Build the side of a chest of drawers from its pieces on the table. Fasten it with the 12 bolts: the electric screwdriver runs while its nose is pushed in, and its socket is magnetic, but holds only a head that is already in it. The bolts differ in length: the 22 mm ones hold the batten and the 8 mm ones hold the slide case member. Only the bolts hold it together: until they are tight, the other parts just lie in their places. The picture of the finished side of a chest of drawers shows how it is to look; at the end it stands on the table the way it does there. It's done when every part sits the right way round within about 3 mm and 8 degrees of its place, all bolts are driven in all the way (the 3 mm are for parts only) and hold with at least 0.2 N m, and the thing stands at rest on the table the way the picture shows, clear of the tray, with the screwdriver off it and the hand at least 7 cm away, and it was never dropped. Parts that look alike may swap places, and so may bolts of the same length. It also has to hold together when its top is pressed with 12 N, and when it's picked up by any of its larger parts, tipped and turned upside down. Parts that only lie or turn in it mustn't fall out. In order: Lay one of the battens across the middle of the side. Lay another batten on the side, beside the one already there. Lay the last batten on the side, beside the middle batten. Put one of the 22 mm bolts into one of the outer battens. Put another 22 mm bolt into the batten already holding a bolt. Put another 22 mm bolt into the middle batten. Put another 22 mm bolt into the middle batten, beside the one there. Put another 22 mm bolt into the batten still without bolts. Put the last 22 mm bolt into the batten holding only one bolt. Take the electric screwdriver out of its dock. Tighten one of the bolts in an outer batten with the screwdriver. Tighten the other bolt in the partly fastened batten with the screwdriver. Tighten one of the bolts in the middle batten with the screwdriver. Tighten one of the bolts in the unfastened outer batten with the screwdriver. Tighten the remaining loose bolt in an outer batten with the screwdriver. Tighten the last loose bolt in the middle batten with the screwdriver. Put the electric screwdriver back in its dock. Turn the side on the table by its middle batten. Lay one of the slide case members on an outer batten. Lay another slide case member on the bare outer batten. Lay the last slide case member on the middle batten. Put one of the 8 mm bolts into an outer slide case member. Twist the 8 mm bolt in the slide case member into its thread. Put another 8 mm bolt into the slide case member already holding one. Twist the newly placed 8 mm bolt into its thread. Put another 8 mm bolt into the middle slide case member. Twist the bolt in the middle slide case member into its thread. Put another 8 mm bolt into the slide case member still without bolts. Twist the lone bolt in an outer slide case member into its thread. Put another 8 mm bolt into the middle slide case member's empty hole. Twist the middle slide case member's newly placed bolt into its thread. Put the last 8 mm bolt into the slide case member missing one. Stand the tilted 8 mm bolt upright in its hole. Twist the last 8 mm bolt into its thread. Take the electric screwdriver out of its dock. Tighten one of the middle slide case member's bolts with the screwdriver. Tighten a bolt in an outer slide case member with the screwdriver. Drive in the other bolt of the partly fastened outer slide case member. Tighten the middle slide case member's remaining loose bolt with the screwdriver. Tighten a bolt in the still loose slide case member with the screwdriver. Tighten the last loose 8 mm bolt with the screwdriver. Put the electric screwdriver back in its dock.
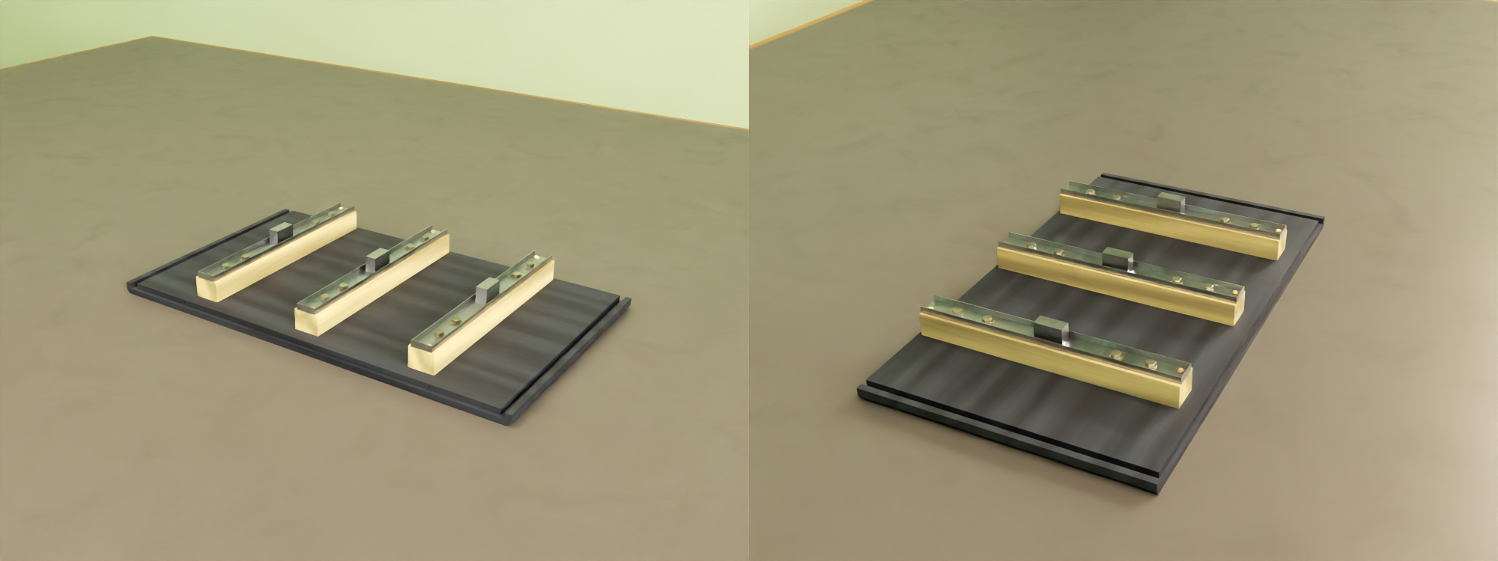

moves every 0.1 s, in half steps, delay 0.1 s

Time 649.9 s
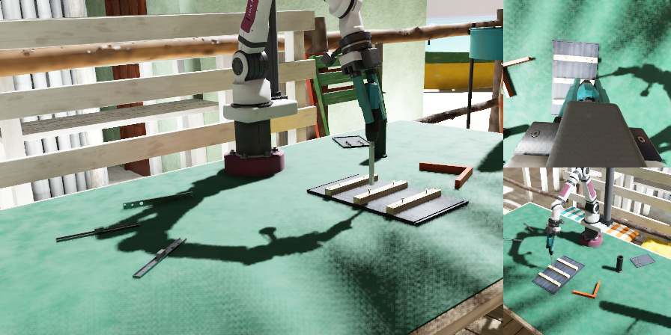C515 R564552525520594472420500440027

hold
hold
hold
hold
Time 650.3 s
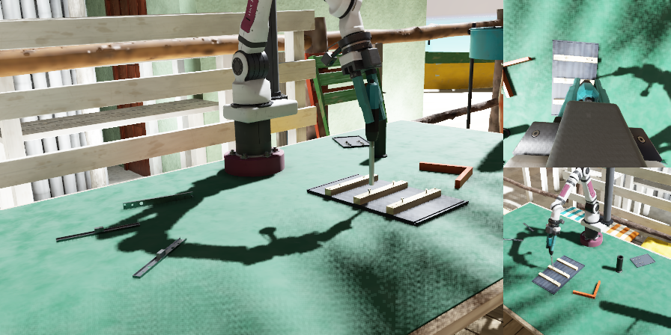C515 R564552525520594472420500440027

hold
hold
hold
hold
